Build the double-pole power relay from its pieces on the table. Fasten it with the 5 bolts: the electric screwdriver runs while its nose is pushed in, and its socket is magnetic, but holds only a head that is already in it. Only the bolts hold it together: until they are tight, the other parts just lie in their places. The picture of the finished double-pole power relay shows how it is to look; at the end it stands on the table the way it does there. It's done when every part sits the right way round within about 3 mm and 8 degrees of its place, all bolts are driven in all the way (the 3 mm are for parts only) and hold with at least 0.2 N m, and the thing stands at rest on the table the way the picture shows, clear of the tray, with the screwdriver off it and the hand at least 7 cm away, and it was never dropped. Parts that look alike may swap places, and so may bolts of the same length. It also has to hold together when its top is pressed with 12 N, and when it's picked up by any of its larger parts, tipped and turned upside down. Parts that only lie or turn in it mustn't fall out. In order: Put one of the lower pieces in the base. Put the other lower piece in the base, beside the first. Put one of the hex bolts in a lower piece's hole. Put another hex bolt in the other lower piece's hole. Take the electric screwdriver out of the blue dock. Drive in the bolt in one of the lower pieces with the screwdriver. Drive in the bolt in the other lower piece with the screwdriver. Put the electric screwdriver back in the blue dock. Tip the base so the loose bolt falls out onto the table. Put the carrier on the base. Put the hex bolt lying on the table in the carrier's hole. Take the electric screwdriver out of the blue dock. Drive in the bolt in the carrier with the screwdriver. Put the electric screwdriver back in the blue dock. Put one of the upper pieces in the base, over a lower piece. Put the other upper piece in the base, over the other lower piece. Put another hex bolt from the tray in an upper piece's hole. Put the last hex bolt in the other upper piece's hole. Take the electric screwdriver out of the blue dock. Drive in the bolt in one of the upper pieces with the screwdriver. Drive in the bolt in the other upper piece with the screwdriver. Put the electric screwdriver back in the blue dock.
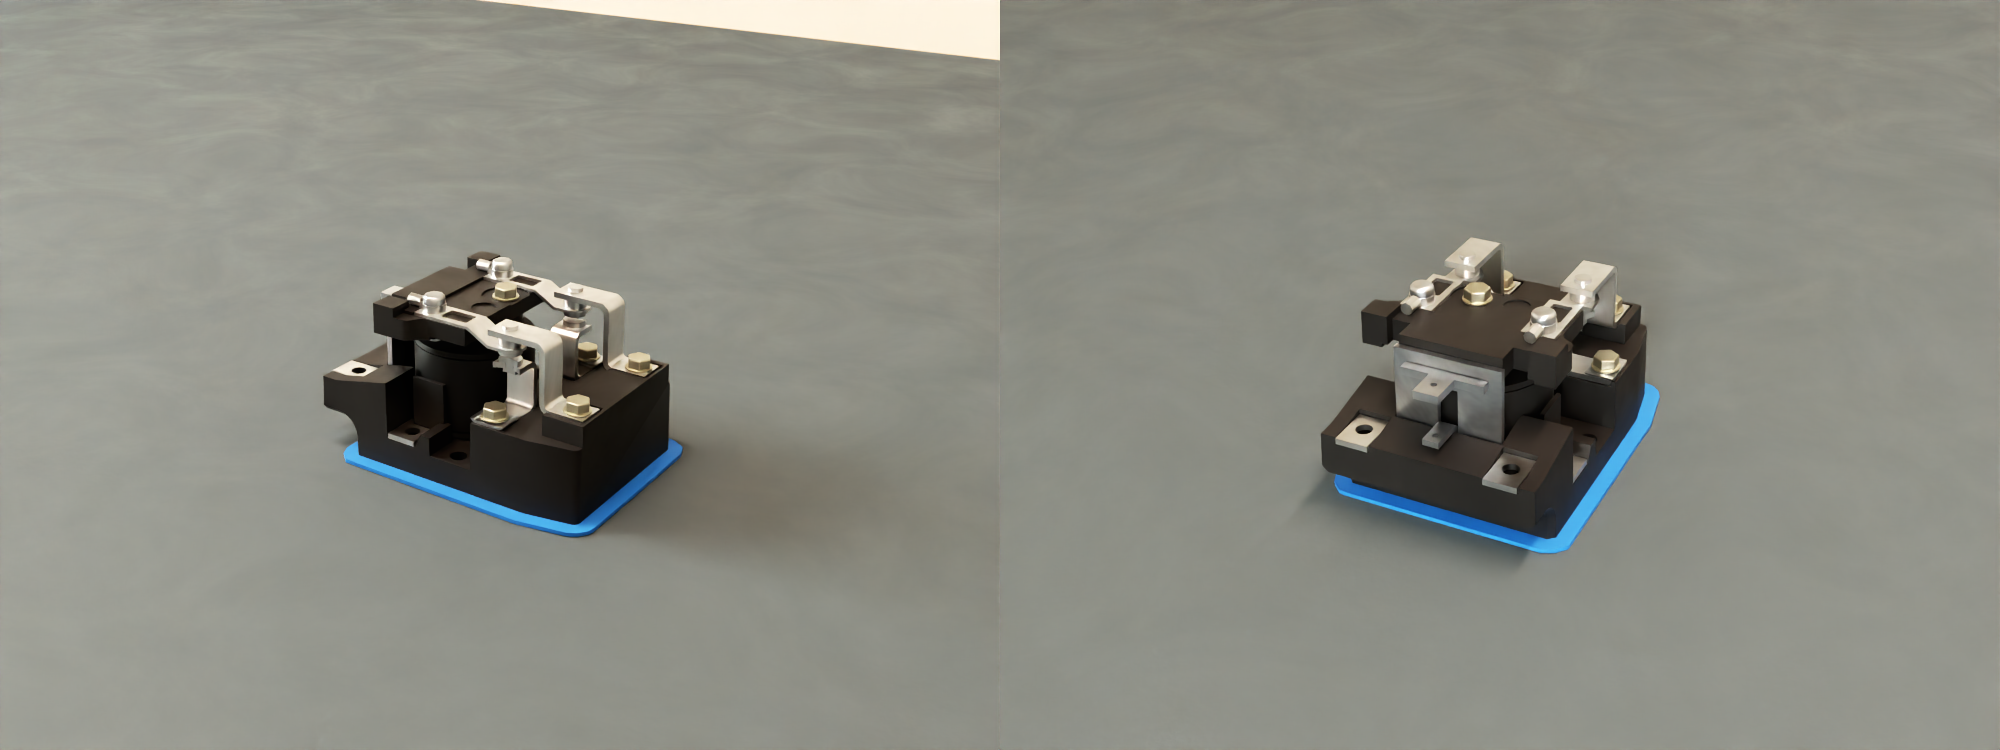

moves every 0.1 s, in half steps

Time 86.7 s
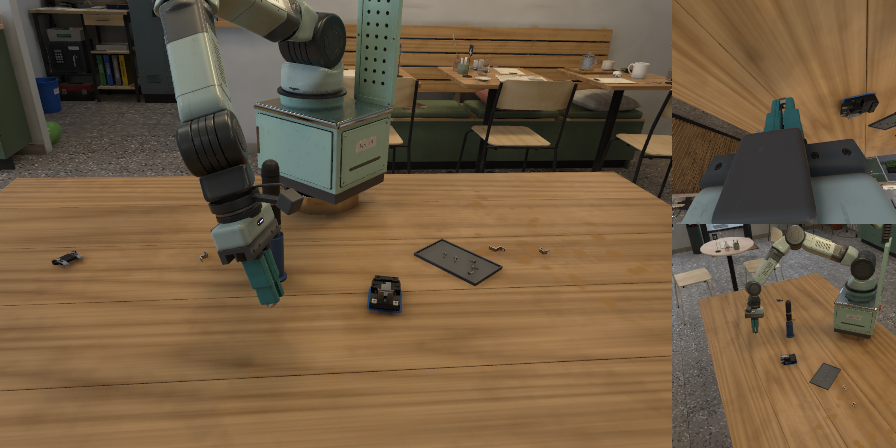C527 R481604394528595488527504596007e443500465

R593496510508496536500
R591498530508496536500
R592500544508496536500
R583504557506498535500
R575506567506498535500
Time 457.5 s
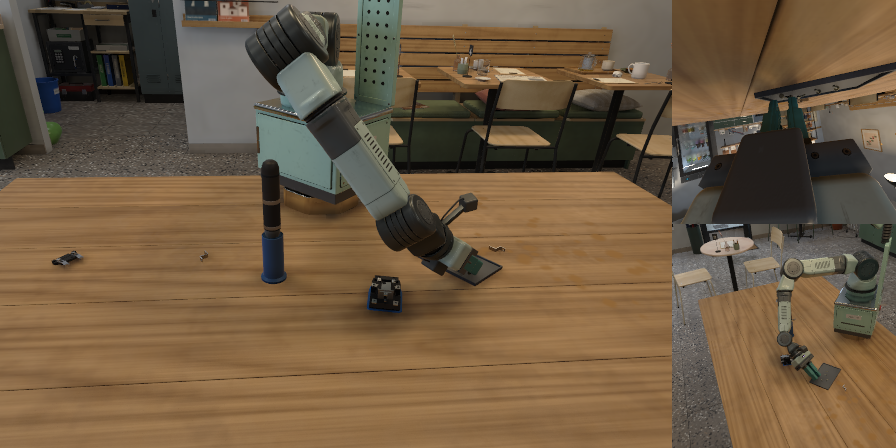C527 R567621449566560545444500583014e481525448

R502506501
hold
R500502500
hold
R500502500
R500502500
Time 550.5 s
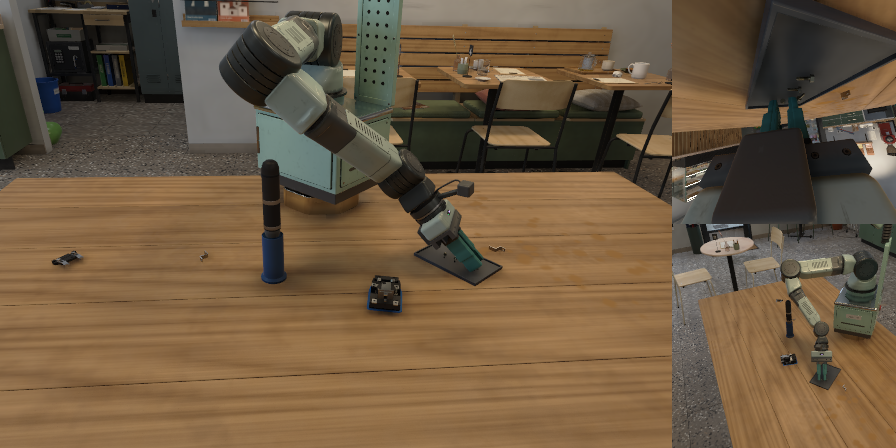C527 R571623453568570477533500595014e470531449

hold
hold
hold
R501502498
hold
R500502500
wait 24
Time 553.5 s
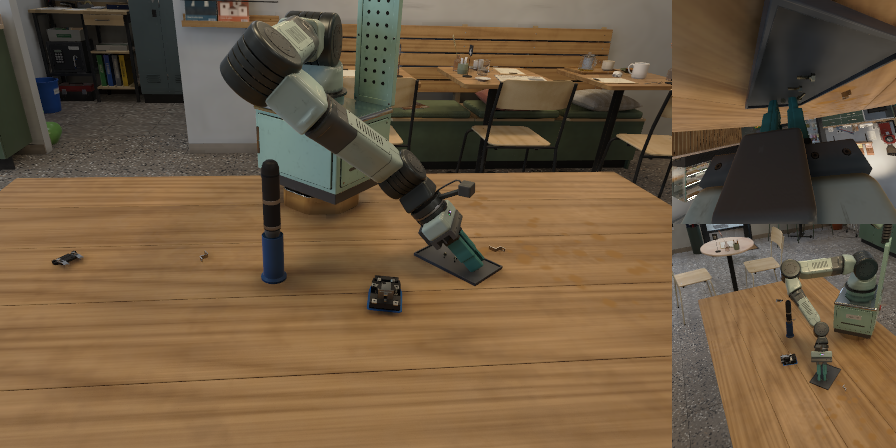C527 R571623452568570477533500595015e470531449

hold
hold
R500502500500500500486
hold
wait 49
R496494500501500503500
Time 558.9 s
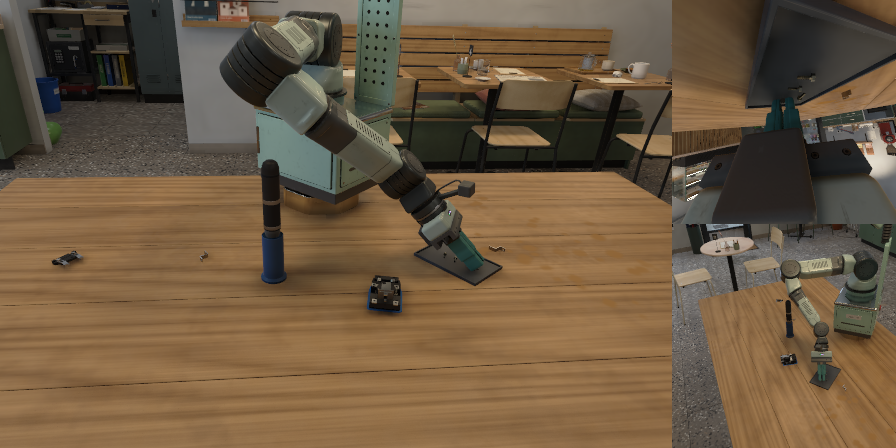C527 R571623452568569477533500595006e470532449

R490478497503500506500
R481468489506500517500
R467472482512498536500
R458478477515498547500
R462482474513500543500
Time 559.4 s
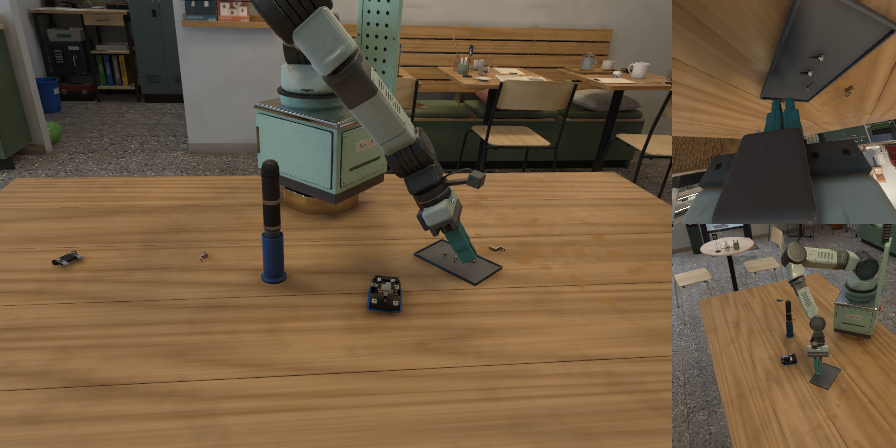C527 R566618450554582482532500595006e485503452

R466488479512500536500
R468492483511500534500
R469492481509500533500
R471492477509500533500
R471492477508500532500
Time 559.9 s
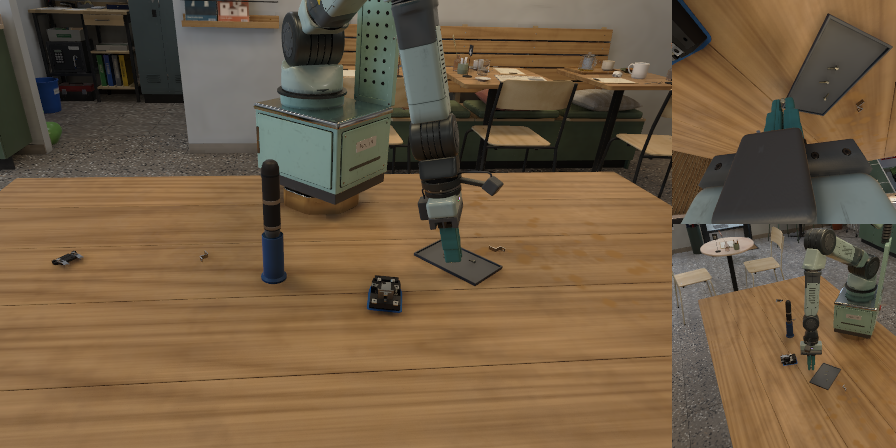C527 R556616444522597492531500595006e523483471

R470492479508500532500e622508574
R466496479510498535500e592526553
R454500472513498546500
R439502466517498560500e595582539
R433502463520498568500
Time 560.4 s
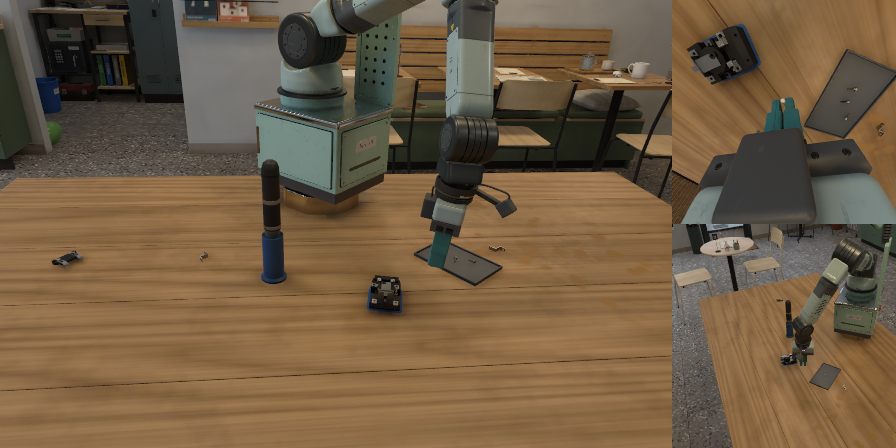C527 R547614438490600502530501595006e550492486

R434504466519498570500
R446508470516496562500
R455512473514496553500
R469522481510498535500
R481530489506500519500
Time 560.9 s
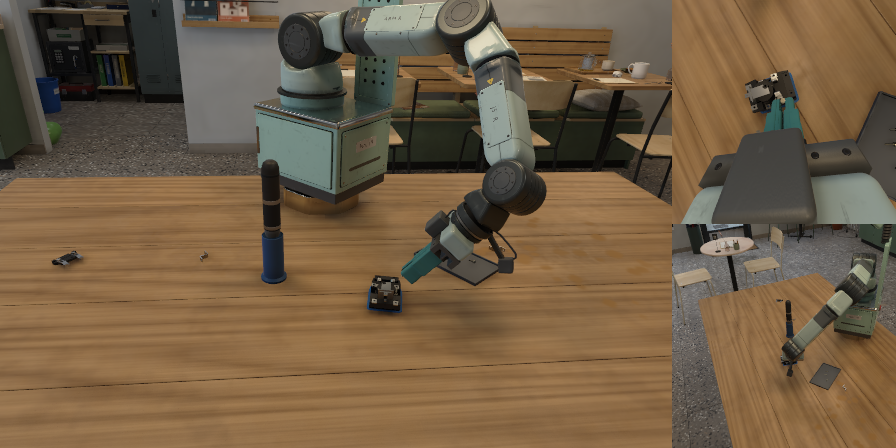C527 R532616429438577515527503596006e559521484

R489522494502500508500
R496510498
R498504499
hold
R500502500
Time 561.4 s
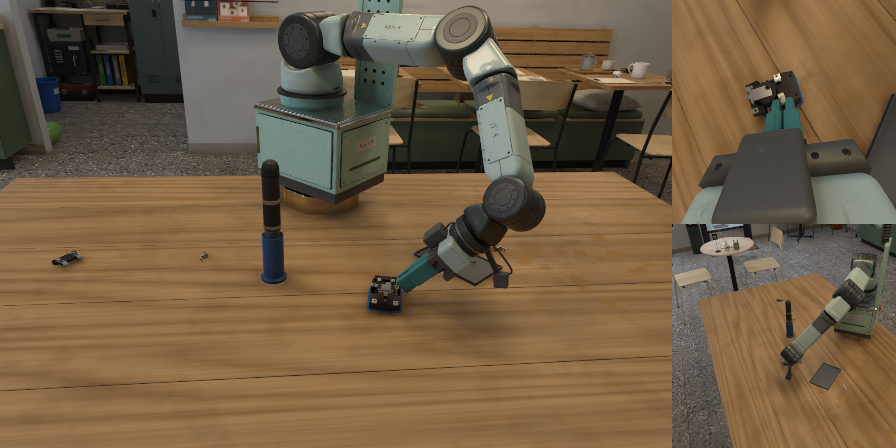C527 R531619428435575516527503596006e559525483

hold
R500502500
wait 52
R501502498
R501504498
R500504500
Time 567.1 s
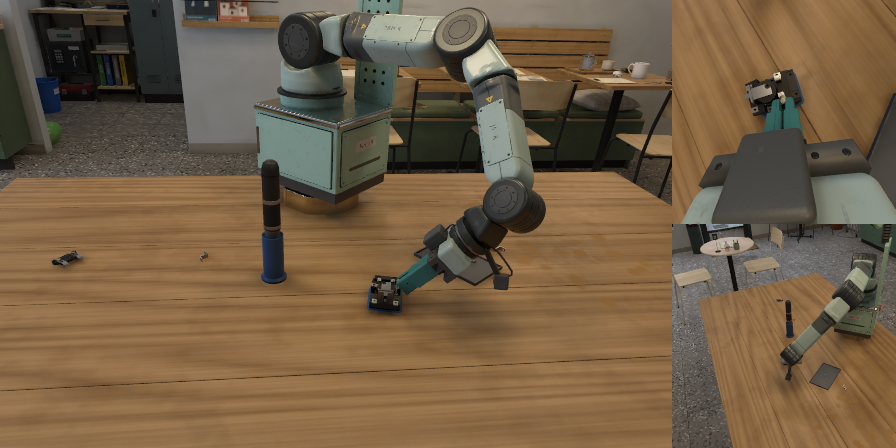C527 R531620428435575516526503596006e559526483

hold
R500502500
R500502500
hold
hold
R500500500499500497500
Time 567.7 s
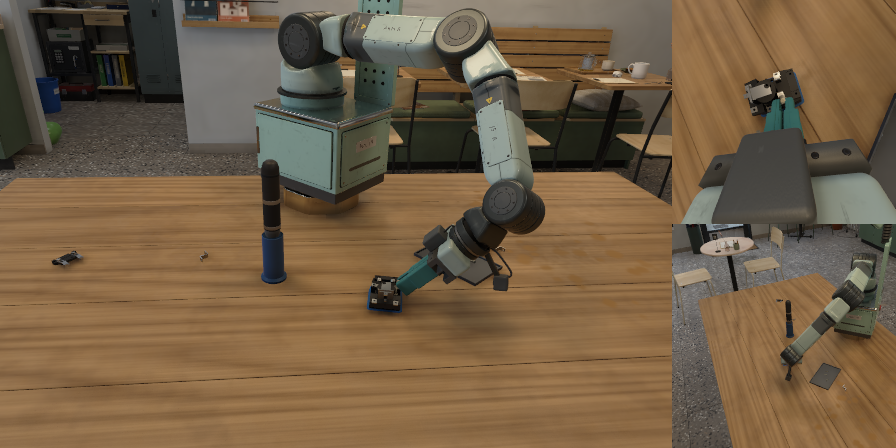C527 R531621428435575516526503596006e559526483

R502500501500500496500
R502500501500500496500
R502500501500500496500
R500500500498500495500
R501500498498500495500
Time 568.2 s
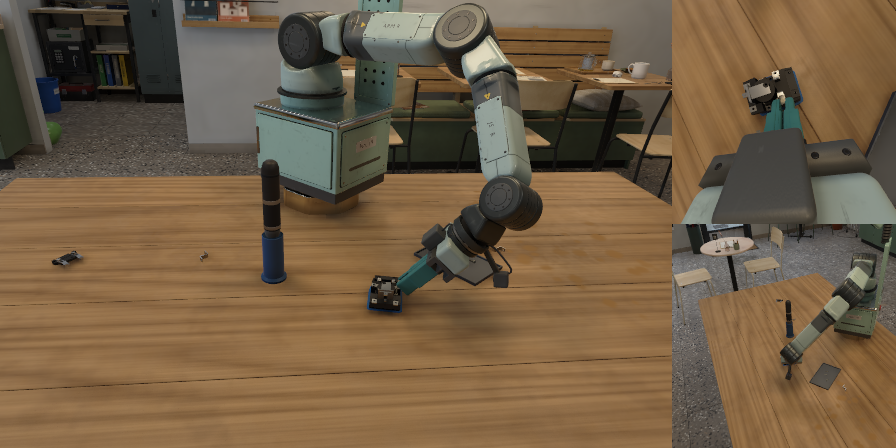C527 R531621428439578515527502596006e558524483

R503500499500500496500
hold
hold
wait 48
R500500500499500497500
R497500501498500492500
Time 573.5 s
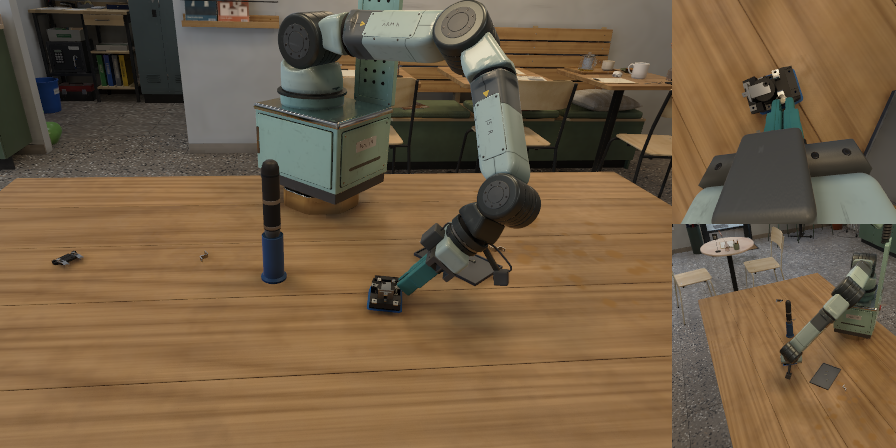C527 R531621428440579515527502596006e558523482

R497500501498500492500
R500502500
R500502500501500498500
R500502500
hold
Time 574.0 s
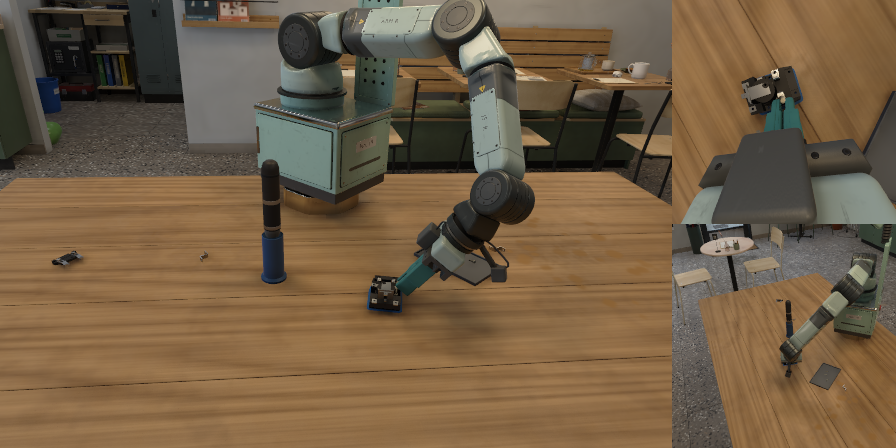C527 R531621428444582515527501596006e557520482

R500502500
hold
R500502500
R500502500
R500504500
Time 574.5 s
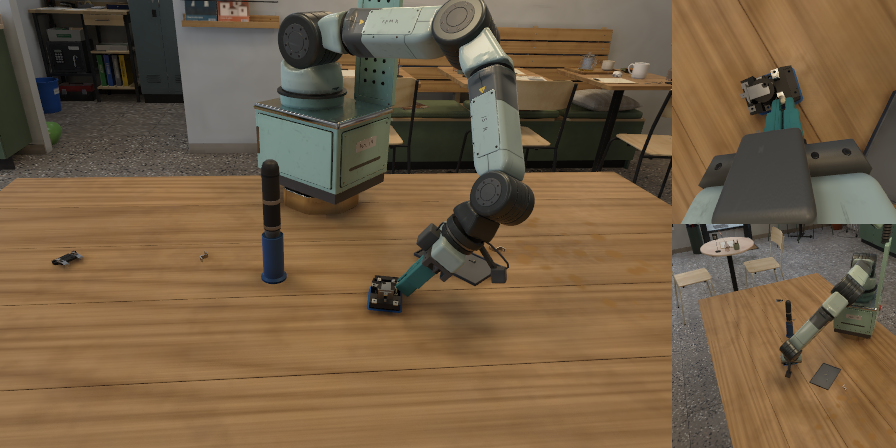C527 R531622428444582515527501596006e557521482

hold
R500500500
hold
hold
hold
hold
hold
hold
hold
R500502500
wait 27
R502502501
hold
hold
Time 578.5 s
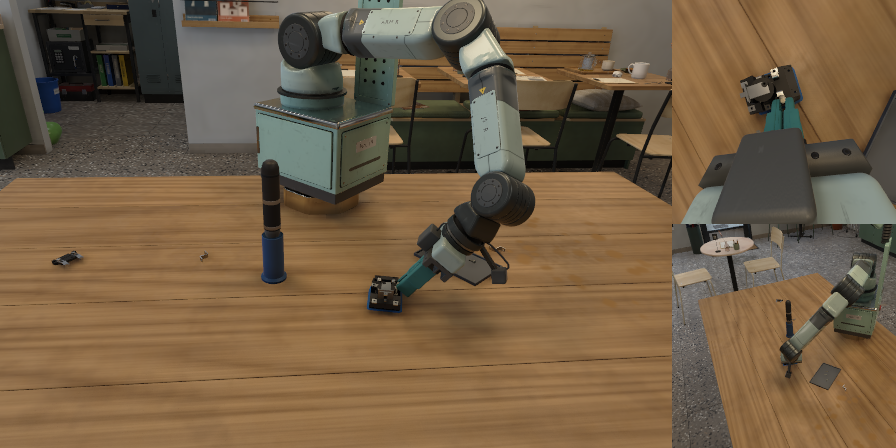C527 R531622428444581515527501596006e557521482

hold
hold
hold
hold
hold
hold
hold
hold
Re496496495
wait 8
R500502500
hold
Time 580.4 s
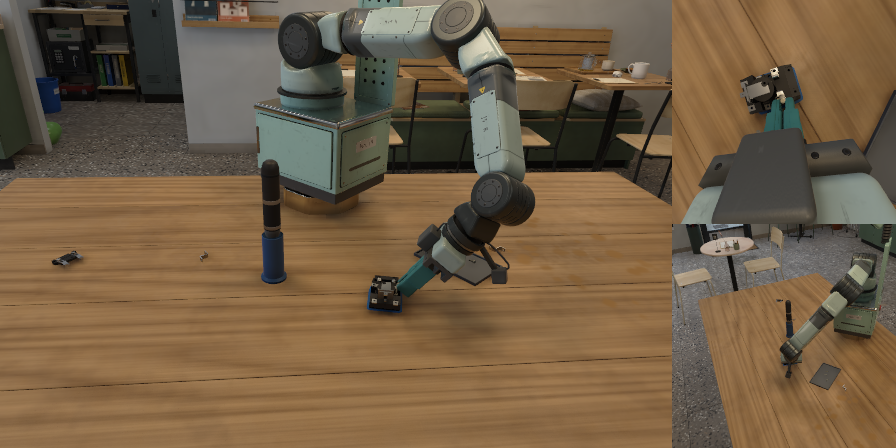C527 R531622428444582514527501596006e557521481

hold
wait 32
R500502500500500500514
R500502500500500500504
hold
hold
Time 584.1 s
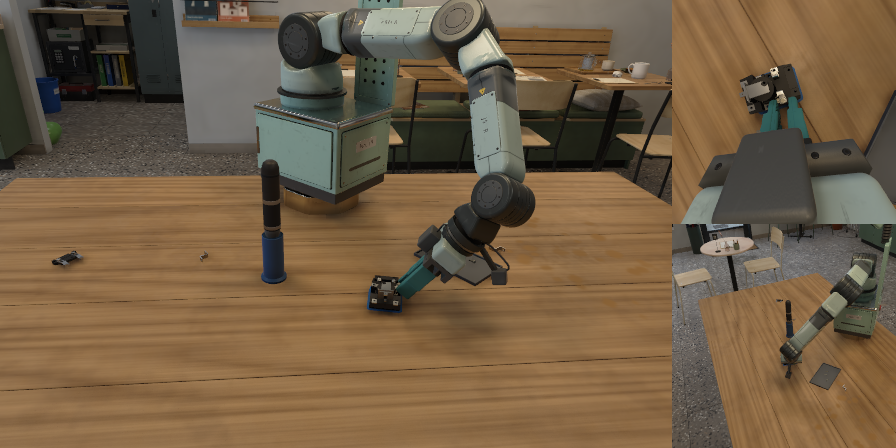C527 R531622428444581515527501596014e557521481

R500498500
hold
R500498500500500500505
hold
hold
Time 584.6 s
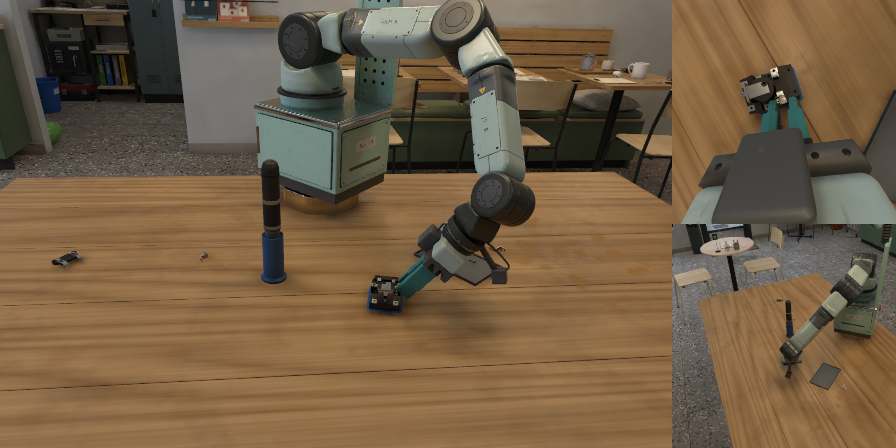C527 R531622428444581515527501596015e557521481

hold
hold
hold
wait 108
R502498501
R502494501
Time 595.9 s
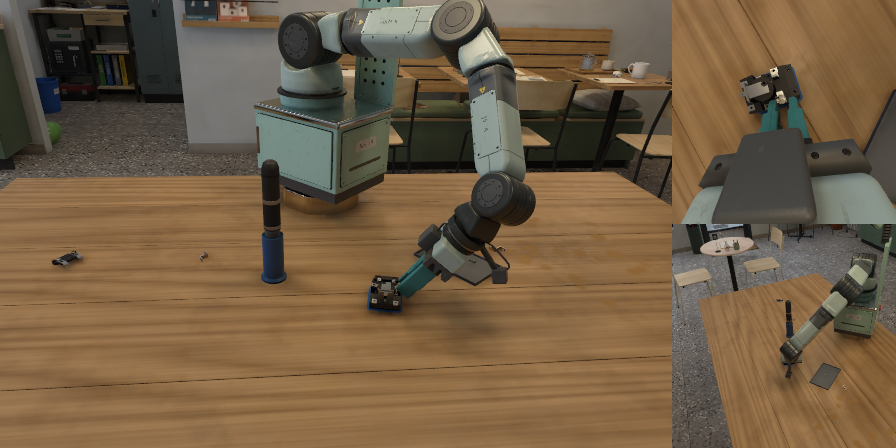C527 R532622428444581515527501596015e557521481

R503490499
R504486497
R507480499499492497500
R511474504498484495500
R514478508497470489500
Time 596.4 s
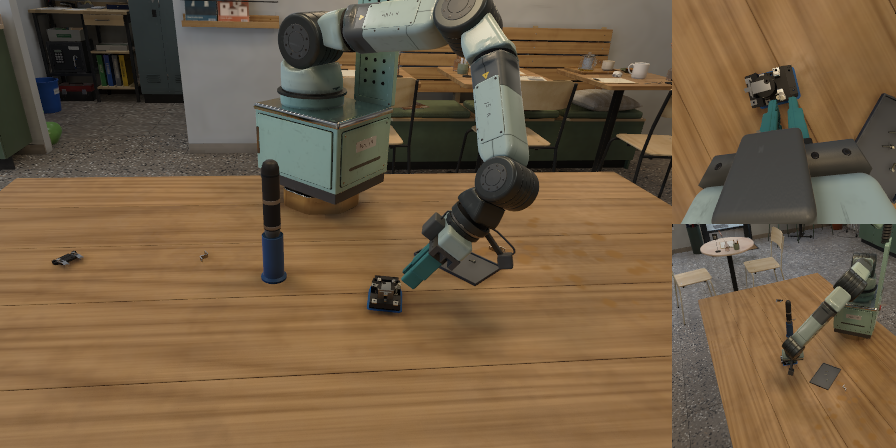C527 R533617429445583509518501598015e558515484

R513486509498454483500
R514492512500444479500
R514494512503438479500
R513496514505436478500
R513496514506436476500
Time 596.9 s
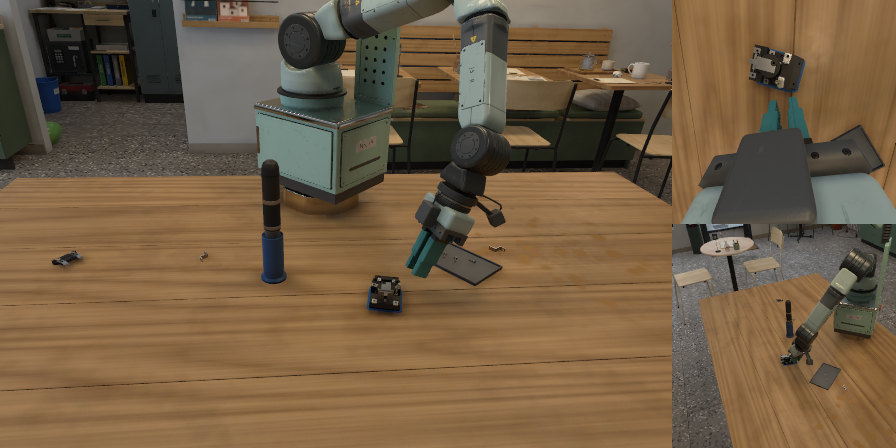C527 R537615432465593486464501593015e556497490

R513496514510436478500
R513494514512436482509
R515496515514436483500
R515498515517438482500
R513498514519438486500
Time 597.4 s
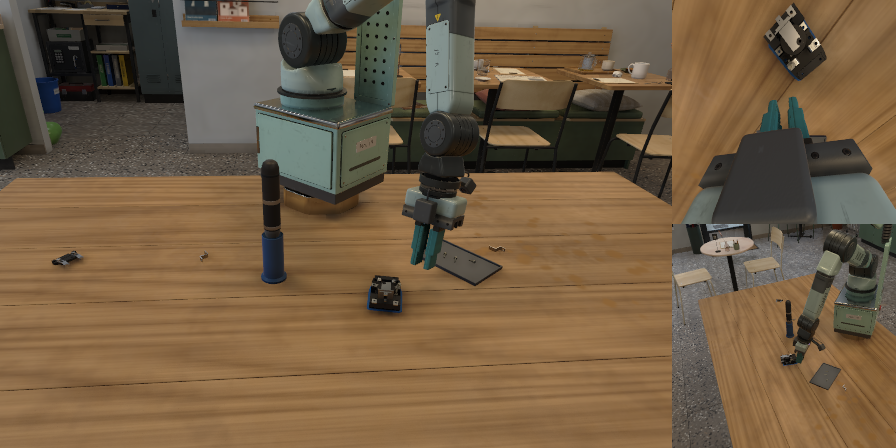C527 R541614436491599485418501557015e538483480

R513498514520436488500
R515498515521436491500
R515498515524436493500
R515500518525436496500
R514500517524436497500
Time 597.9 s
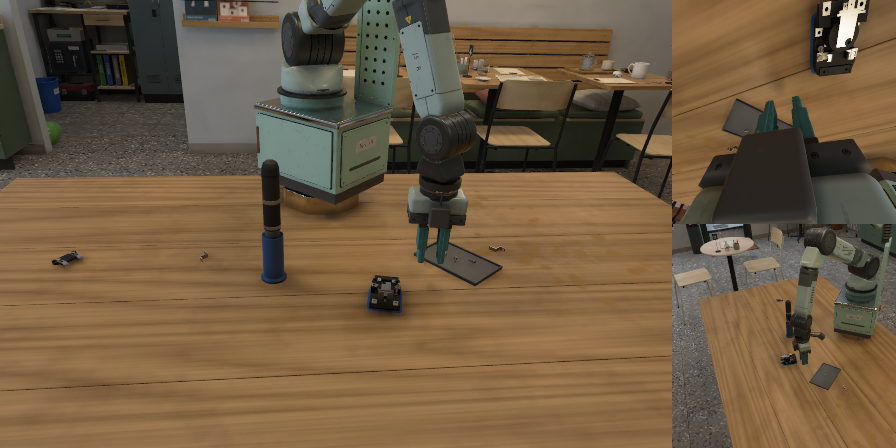C527 R544613440501600503400501506024e518483468

R515500515522436501500
R515500515523436504500
R515500515523436508500
R512500516521436512500
R515502518520434513500e525540488
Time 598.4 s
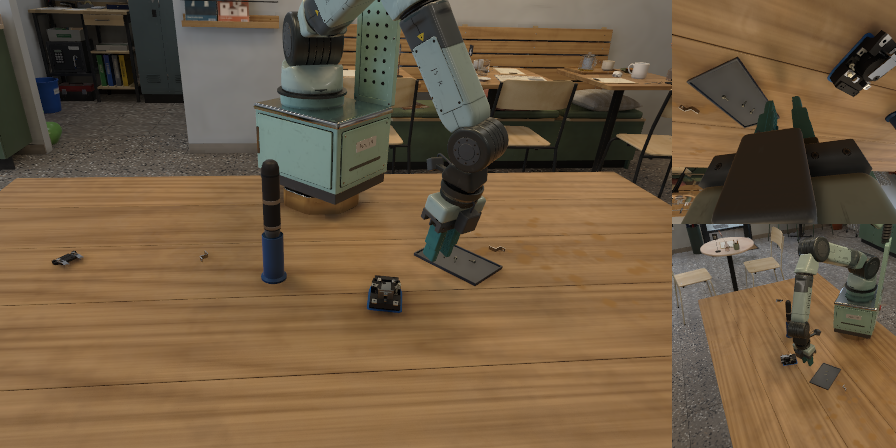C527 R548613445486597522418501443024e516491462

R515502515517438514500
R515502515516436516500
R515502518514436519500
R515502518511436522500
R515502518508434523500
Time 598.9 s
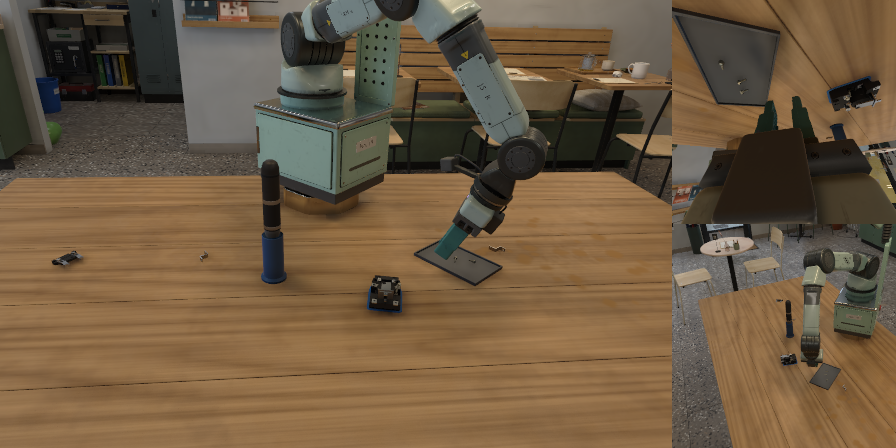C527 R552614449457589517464501407024e528500464

R514502517506436522500
R513502514504438523500
R515504515501436523500
R515504515498436524500
R513502514494436524500
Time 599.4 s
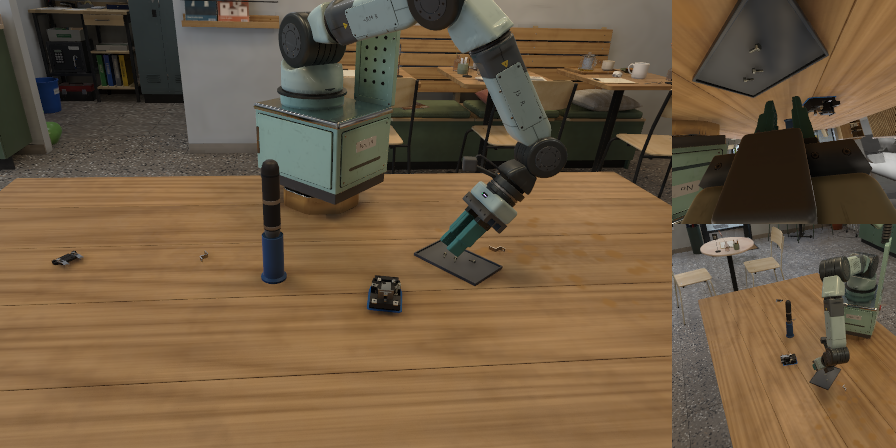C527 R556614453437577486523501403024e544504474

R513502514492436523500
R513502514490436522500
R512504516489436519500
R514504517486434517500
R513504514482436515500
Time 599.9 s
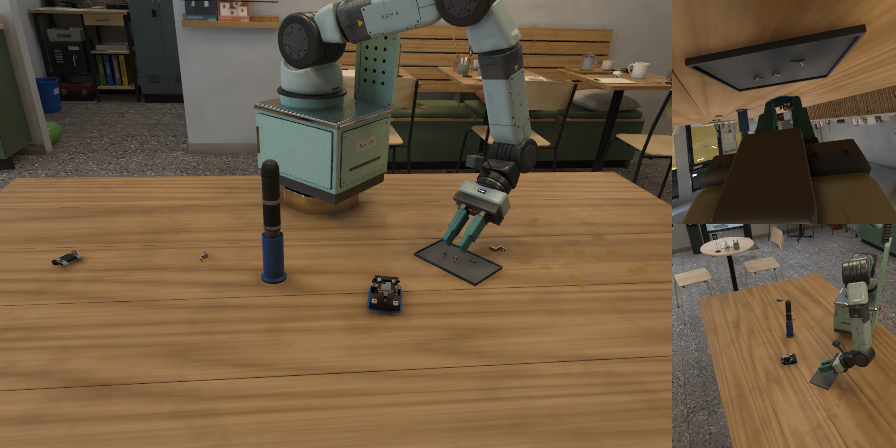C527 R559615457447561442574500433024e558504489

R513506514483440514500e540510556
R511508513484448509500
R509514509487462507500
R505520507493476505500
R503516504497488501500
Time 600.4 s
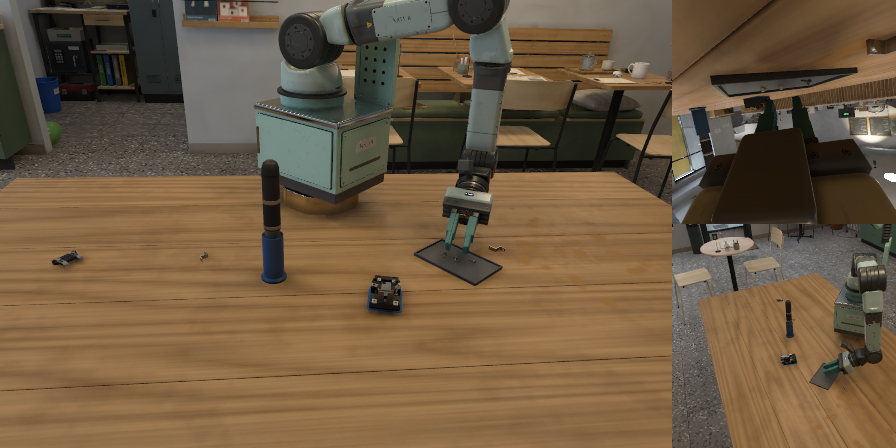C527 R561618459468550420593501463024e567509501

R501510503498496499500
hold
hold
R501502498
hold
